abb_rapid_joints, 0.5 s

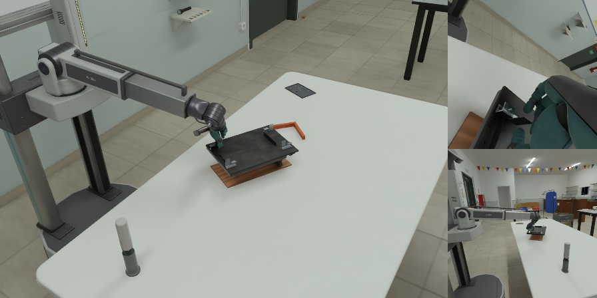R joints -8 82 248 33 -97 -138, 708 187 109, 20 16 -97, -77 64 -5, 10, tips 17 27 104, 18 69 106, 6 36 87, -9 32 79, -18 32 70. Torso joints 675. Base. Camera 1595 -986 1103, -49 66 -57, 82 57 -4
MoveAbsJ [-7.7,82.0,247.6,32.7,-97.0,-138.2], vmax, fine, tool0;
g_MoveTo 10.0;
Set_thumb [17.3,27.1,104.2];
Set_index [17.6,68.7,105.6];
Set_middle [6.3,35.7,86.7];
Set_ring [-8.6,31.6,78.5];
Set_little [-17.9,32.2,70.1];
Set_torso [675.0];
Set_base [0.0,0.0,0.0];

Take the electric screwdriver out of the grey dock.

MoveAbsJ [-7.5,83.5,240.9,32.8,-98.4,-137.5], vmax, fine, tool0;
g_MoveTo 10.1;
Set_thumb [17.9,27.2,103.8];
Set_index [17.2,68.9,105.8];
Set_middle [6.2,35.9,87.0];
Set_ring [-8.6,31.6,78.2];
Set_little [-18.0,32.3,70.7];
Set_base [0.0,-0.1,0.0];
